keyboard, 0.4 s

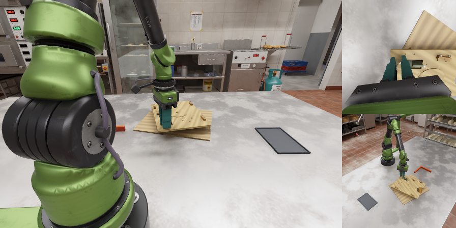R -23 264 487, 0 100 0, -38 0 92, 17. Camera 314, -1 43 90, 100 1 0

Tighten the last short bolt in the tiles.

> d1 s2 q16 x4
